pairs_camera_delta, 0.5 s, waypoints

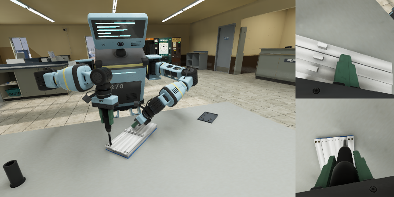R -187 104 667, 2 95 32, -93 -9 35, 34. L -83 162 865, -62 59 51, 42 -30 85, 0. Base. Camera 474, -4 -95 -32

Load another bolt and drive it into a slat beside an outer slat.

R: position x=-3 y=-1 z=+0 rotation rx=+0.0 ry=+0.1 rz=-0.3 grip=-34 | L: position x=+0 y=+0 z=+0 grip=+1
